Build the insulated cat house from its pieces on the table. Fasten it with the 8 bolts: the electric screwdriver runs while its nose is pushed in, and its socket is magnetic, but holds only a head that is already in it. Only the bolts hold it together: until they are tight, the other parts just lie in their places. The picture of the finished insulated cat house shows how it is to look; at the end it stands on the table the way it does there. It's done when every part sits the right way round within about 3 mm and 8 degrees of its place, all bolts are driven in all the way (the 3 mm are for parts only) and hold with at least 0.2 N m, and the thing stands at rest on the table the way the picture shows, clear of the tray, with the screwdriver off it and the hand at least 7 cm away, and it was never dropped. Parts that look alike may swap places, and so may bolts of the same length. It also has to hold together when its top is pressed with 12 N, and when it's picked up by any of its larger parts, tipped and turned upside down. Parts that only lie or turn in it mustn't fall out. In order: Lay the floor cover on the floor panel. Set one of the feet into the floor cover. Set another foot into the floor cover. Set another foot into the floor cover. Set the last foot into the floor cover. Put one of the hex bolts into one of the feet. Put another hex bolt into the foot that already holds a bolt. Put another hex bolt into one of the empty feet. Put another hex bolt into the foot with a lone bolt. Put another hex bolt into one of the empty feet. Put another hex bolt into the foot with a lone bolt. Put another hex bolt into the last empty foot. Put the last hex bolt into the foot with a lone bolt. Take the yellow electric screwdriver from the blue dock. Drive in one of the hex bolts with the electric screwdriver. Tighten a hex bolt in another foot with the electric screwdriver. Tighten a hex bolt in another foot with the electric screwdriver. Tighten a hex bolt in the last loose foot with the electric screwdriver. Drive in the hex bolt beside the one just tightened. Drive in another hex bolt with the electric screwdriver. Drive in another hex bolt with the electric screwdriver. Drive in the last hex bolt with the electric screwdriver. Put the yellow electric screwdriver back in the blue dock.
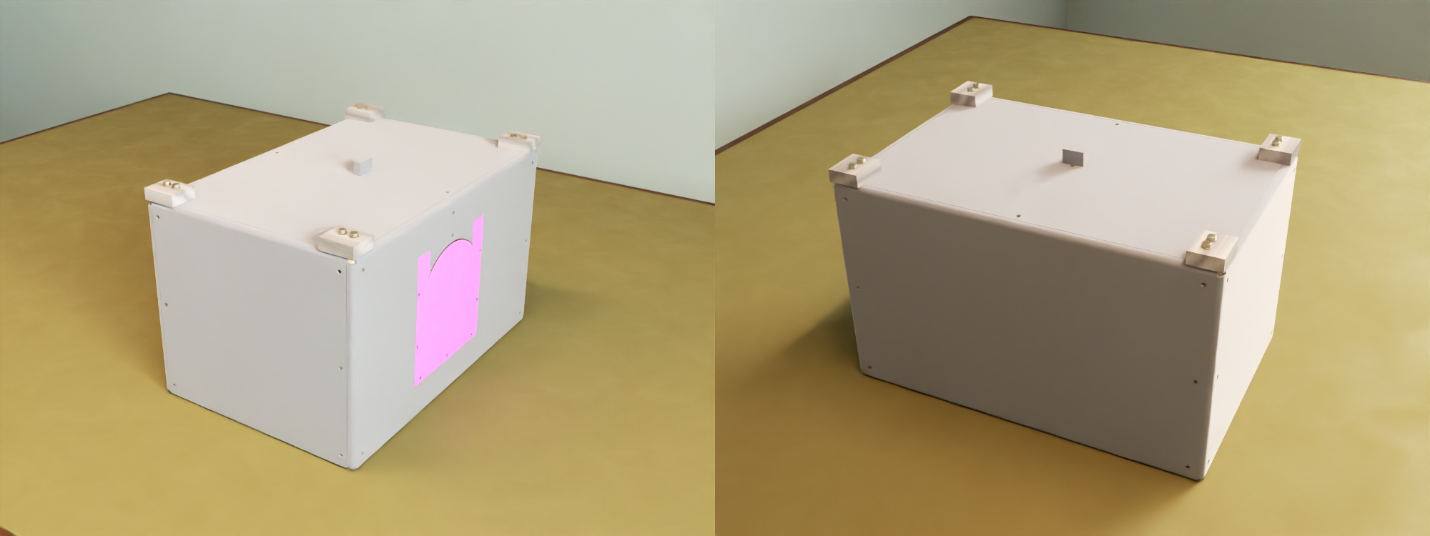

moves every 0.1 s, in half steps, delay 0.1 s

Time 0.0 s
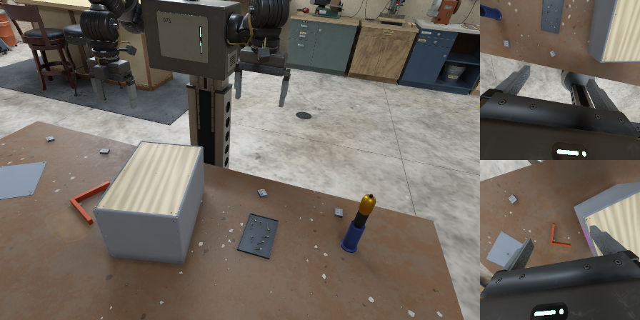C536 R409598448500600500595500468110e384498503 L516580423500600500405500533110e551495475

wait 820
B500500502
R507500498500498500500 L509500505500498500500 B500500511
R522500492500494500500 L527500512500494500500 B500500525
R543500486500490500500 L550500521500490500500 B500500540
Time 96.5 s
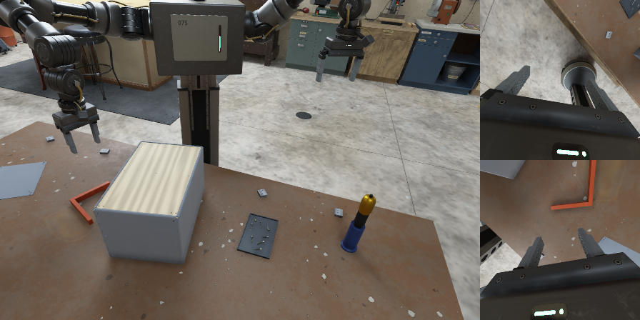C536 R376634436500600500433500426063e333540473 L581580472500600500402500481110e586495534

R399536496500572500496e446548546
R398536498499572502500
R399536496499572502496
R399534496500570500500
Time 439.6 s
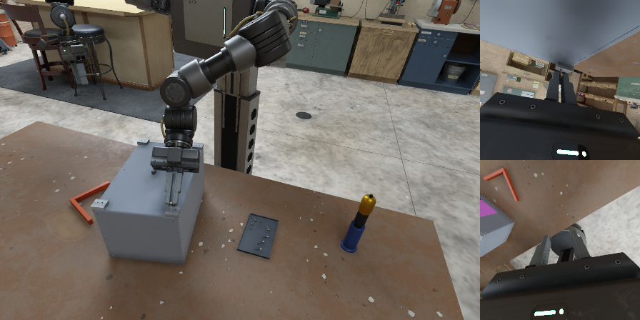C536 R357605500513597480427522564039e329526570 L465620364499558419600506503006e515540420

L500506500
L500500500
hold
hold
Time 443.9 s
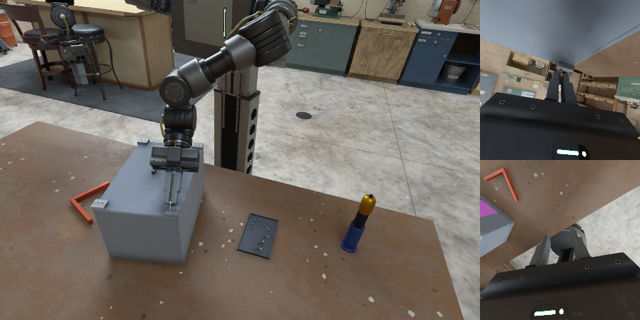C536 R357605500513597480427522564039e329526570 L464620364499559419600506503006e515540420

L500504500
L500504500
L500504500
L500506500
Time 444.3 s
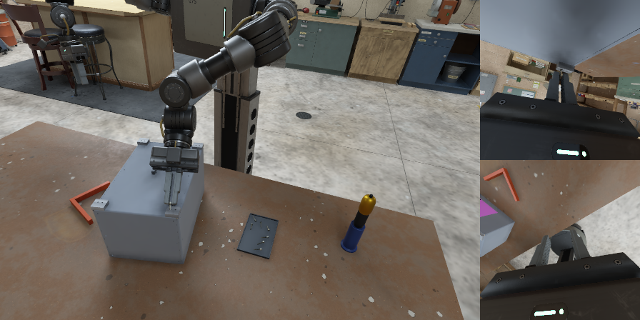C536 R358605500513597480427522564039e329526570 L464620364499558419600506503006e515540420

L500500500
hold
hold
hold
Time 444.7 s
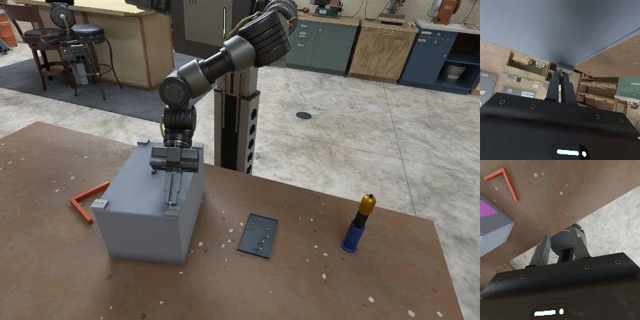C536 R357605500513597480427522564039e329526570 L464620364499559419600506503006e515540420

hold
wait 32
L501496498
L503496500
L503498503
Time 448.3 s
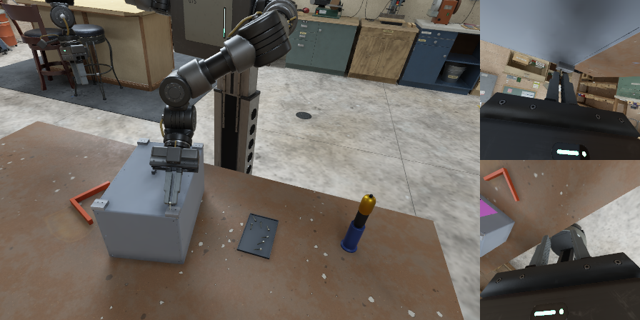C536 R357605500513597480427522564039e329526570 L464620364499559419600506503006e515540420

hold
L500502503
hold
L500504500
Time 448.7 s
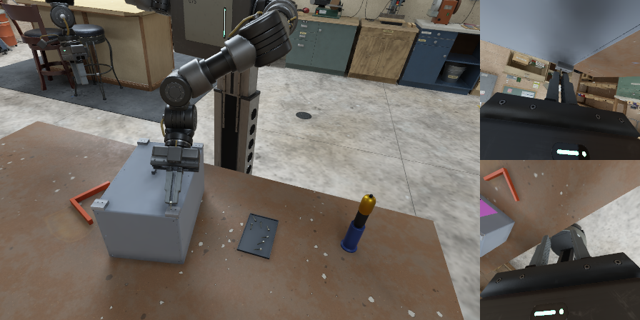C536 R357605500513597480427522564039e329526570 L465620364499559419600506503006e515540420

L500504500
L500504500
L500506500
hold
L500500500
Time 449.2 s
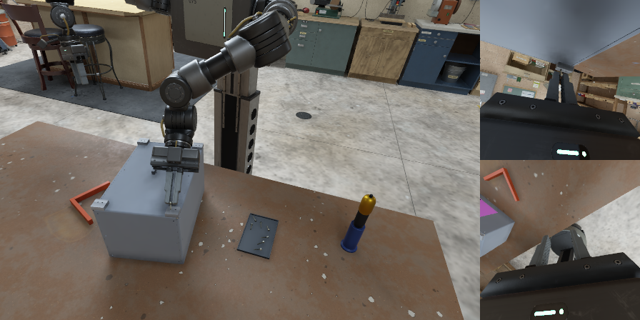C536 R358605500513597480427523564039e329526570 L464620364499558419600506503006e515541420

hold
hold
hold
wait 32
L501498498
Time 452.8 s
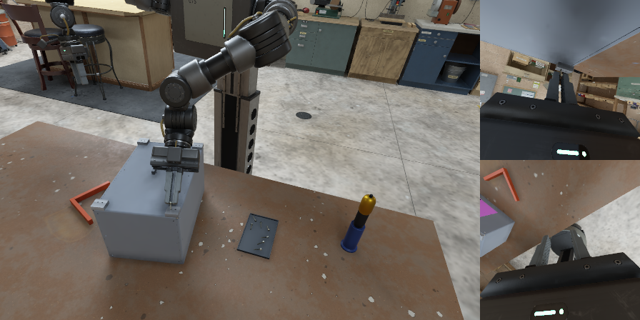C536 R357605500513597480427522564039e329526570 L464620364499559419600506503006e515540420

L501496498
L498496499
L497498500
L497502500
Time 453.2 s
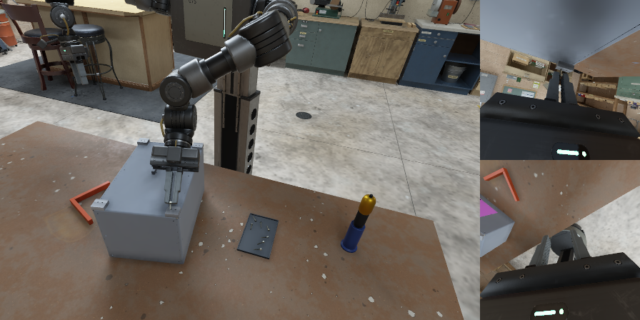C536 R357605500513597480427522564039e329526570 L464619364499559419600506503006e515540420

hold
L500504500
L500504500
hold
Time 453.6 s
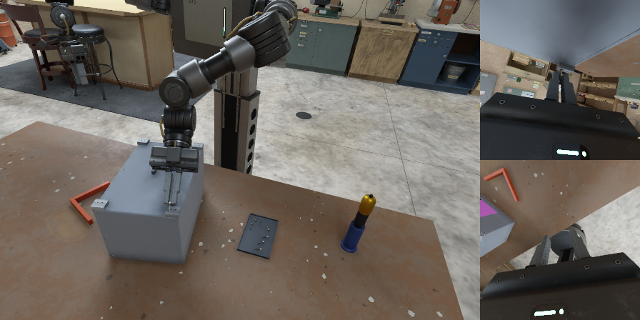C536 R357605500513597480427522564039e329526570 L464620364499558419600506503006e515540420

L500506500
L501508498
L500500500
hold
hold
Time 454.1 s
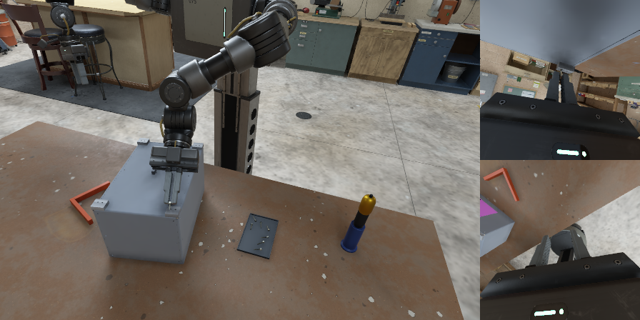C536 R357605500513597480427522564039e329526570 L464620364499558419600506503006e515540420

hold
hold
hold
hold
hold
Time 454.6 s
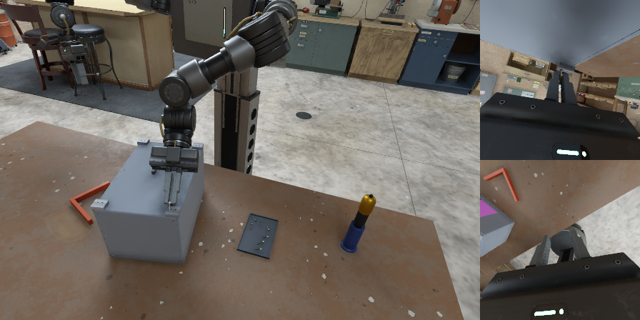C536 R357605500513597480427522564039e329526570 L464620364499559419600506503006e515540420

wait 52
L501498498
L500494500
L497482500
L494470501
L487468500
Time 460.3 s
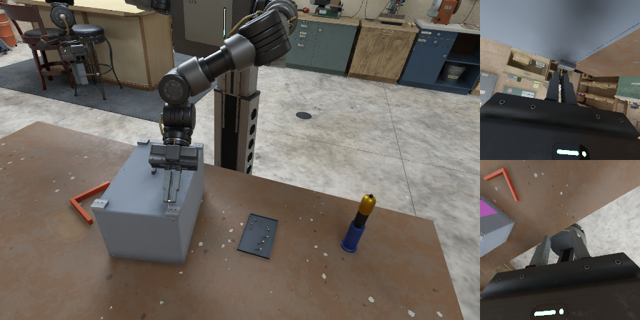C536 R357605500513597480427522564039e329526570 L463617364498559419600506503006e515538420

L482474500
L479488501
L480502499499502502500
L483514499
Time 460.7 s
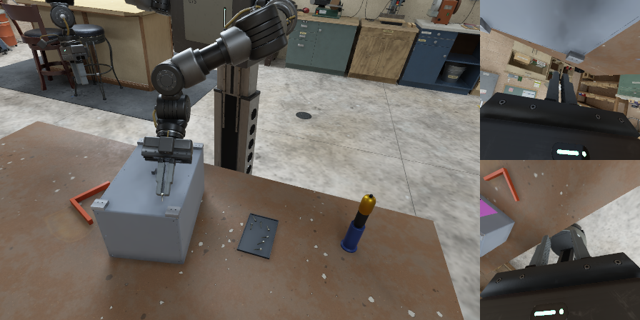C536 R357605500513597480427523564039e329526570 L459614364498558419600506502006e512537421

L488520498
L494516501
hold
hold
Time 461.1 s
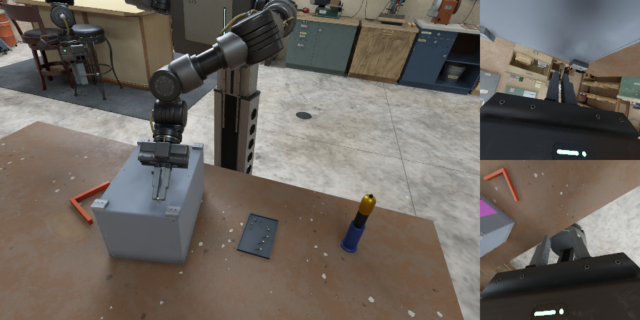C536 R357605500513597480427522564039e329526570 L458617364497558419600507502006e511540421

hold
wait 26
L503500500
L504500501
L507502501
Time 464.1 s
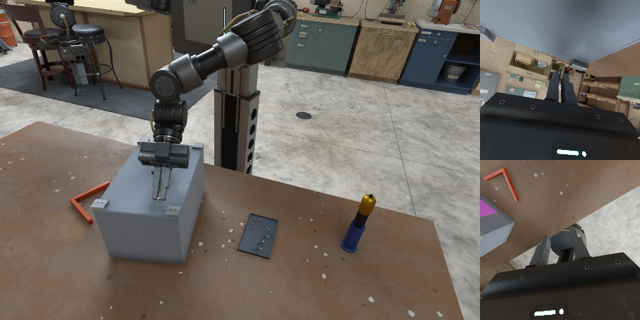C536 R357605500513597480427522564039e329526570 L458617364497558419600507502006e511539421

L510502501502500501500
L511502499
L511502499
L512502502
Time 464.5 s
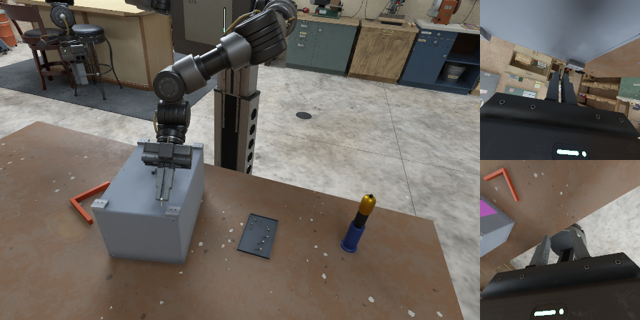C536 R357605500513597480427522564039e329526570 L460617364497559419600507502006e513539420

L512502502
L510502501499500502500
L511504499
L513504500
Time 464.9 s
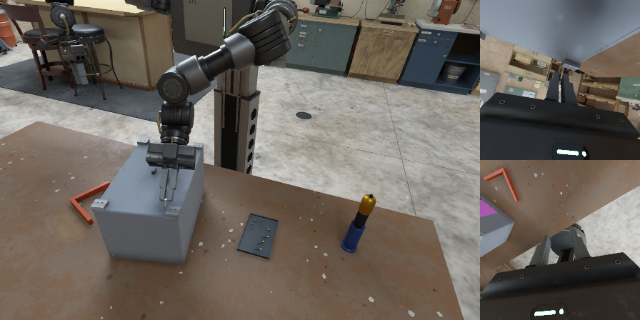C536 R357605500513597480427523564039e329526570 L462618364497558419600508502006e516540420

L510502501
L507504501
L506504499
L504504501
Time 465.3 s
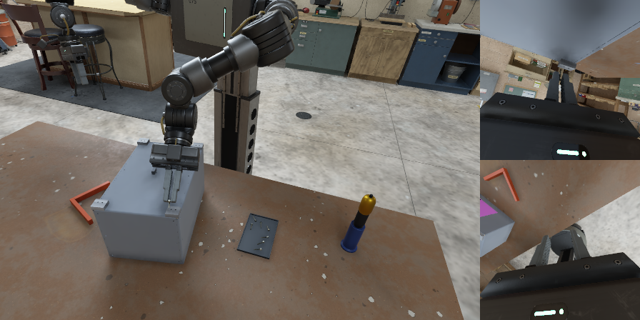C536 R357605500513597480427522564039e329526570 L464619364497558419600508502006e517540419

L503504500
L502504501
L502504501
hold
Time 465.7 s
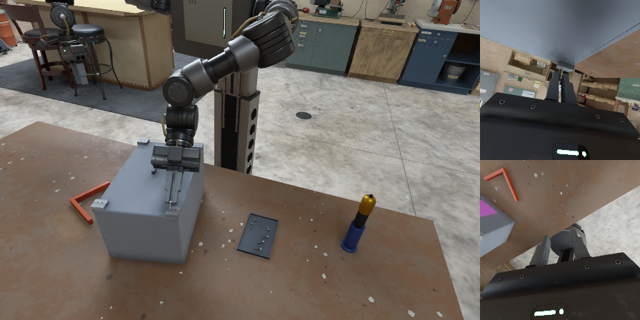C536 R357605500513597480427522564039e329526570 L464619364497558419600508502006e517540419

L500504500
L500504500
L500504500
L500504500
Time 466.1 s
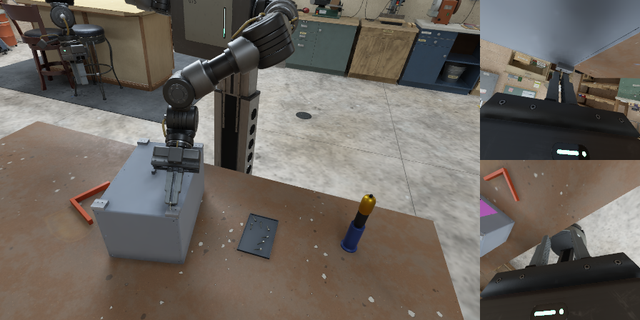C536 R357605500513597480427522564039e329526570 L464620364497558419600508502006e517541419

L500506500
L500500500
hold
hold
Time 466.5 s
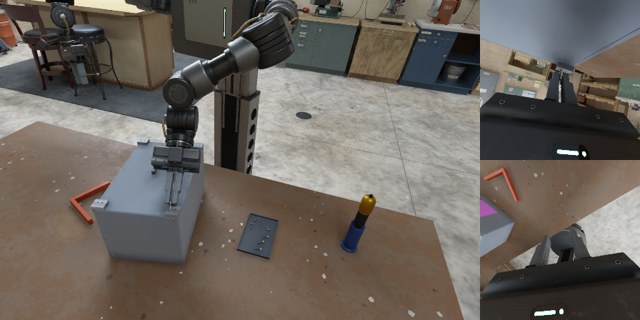C536 R357605500513597480427522564039e329526570 L464620364497558419600508502006e517541419

hold
hold
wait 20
L498502499
hold
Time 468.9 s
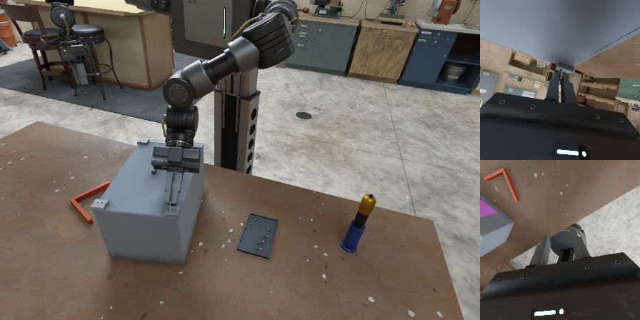C536 R357605500513597480427522564039e329526570 L464620364497558419600508502006e517541419

L500506500
L500500500
hold
hold
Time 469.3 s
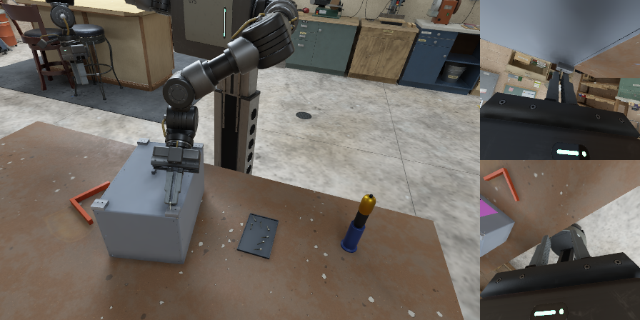C536 R357605500513597480427522564039e329526570 L464620364497558419600508502006e517541419

hold
hold
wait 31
L500498500
L500496500
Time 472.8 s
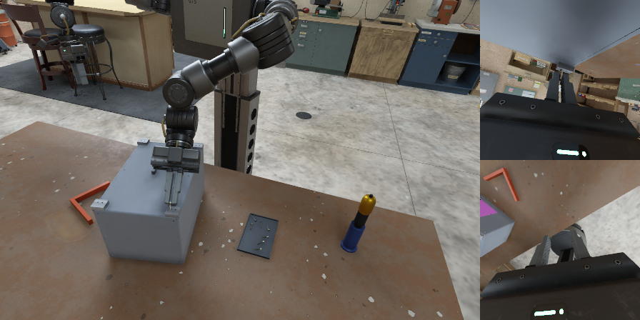C536 R357605500513597480427522564039e329526570 L464620364497558419600508502006e517541419

hold
L500498500
L500500500
L500502500
L500504500
L500504500
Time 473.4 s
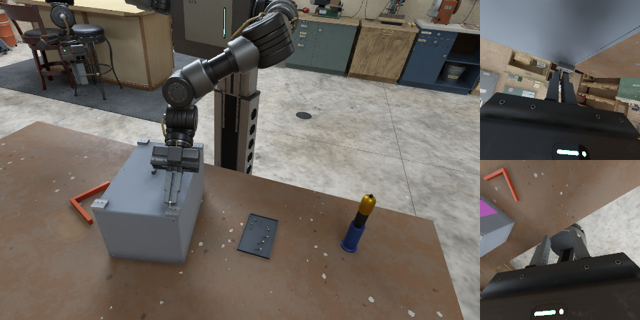C536 R357605500513597480427522564039e329526570 L464620364497558419600508502006e517541419

L500504500
L500504500
L500506500
L500508500
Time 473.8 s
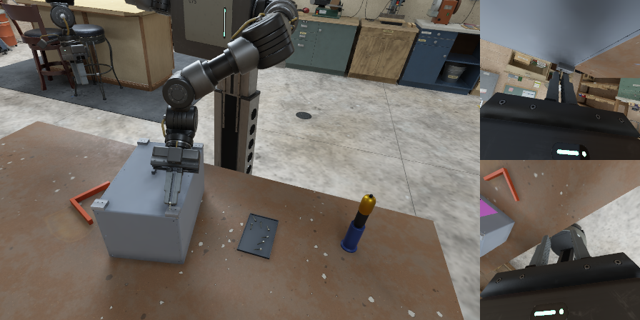C536 R357605500513597480427523564039e329526570 L464620364497558418600508502006e517541419

L500500500
hold
hold
hold
hold
